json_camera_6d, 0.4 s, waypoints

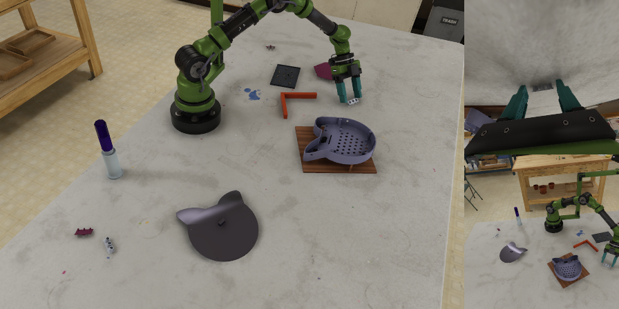R 428 -208 1344, 25 94 25, 88 -32 34, 57. Camera 811, 1 -71 -70
{"arm": {"position": [0.428, -0.208, 1.344], "rotation": [-0.402, -0.133, 0.906, 0.881, -0.325, 0.344], "gripper": 0.057}}

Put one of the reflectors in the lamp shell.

{"arm": {"position": [0.430, -0.204, 1.345], "rotation": [-0.402, -0.134, 0.906, 0.881, -0.326, 0.343], "gripper": 0.057}}
